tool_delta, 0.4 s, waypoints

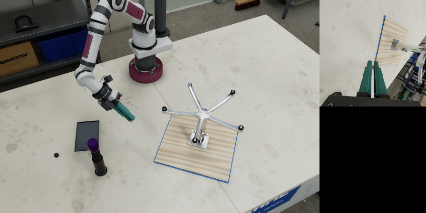R -114 891 723, 61 79 -12, 77 -62 -15, 5. Camera 1014, 0 75 66, 100 0 0

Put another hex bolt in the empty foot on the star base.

R495560495475498556495
